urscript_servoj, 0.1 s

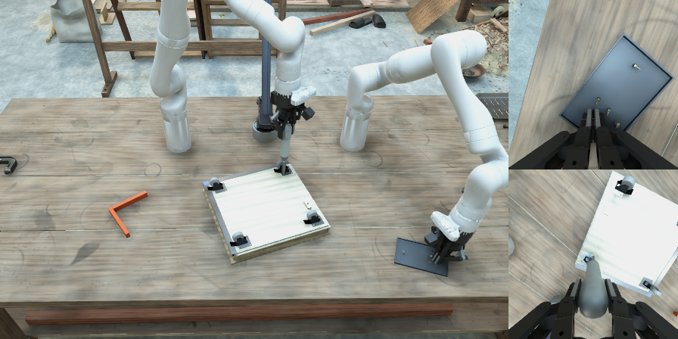R joints 48 21 -19 95 9 63 -26, 270 53 995, 3 2 -100, 68 -73 0, 34. L joints -20 51 1 81 -12 48 98, 599 481 789, 5 -13 -99, -94 -34 0, 2. Camera 1311 -56 1812, -73 1 -69, 1 100 0
servoj([0.8410, 0.3747, -0.3277, 1.6641, 0.1533, 1.0975, -0.4576]) # right
rq_move(152) # right
servoj([-0.3472, 0.8966, 0.0093, 1.4221, -0.2032, 0.8380, 1.7162]) # left
rq_move(249) # left

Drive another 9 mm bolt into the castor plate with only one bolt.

servoj([0.8378, 0.3775, -0.3274, 1.6846, 0.1532, 1.0706, -0.4574]) # right
rq_move(182) # right
servoj([-0.3475, 0.8983, 0.0090, 1.4220, -0.2035, 0.8375, 1.7168]) # left
rq_move(255) # left
